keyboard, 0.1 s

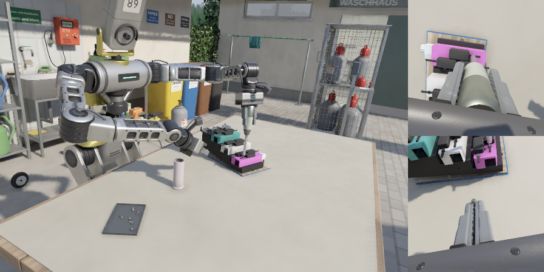R 30 407 1008, 59 56 58, 70 1 -71, 2. L 206 301 1102, 8 99 -15, -86 0 -52, 34. Base. Camera 526, 2 32 95, 100 -7 0

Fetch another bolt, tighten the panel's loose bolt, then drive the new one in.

R> x2 L> a3 r5 s1 k1 j1 x10
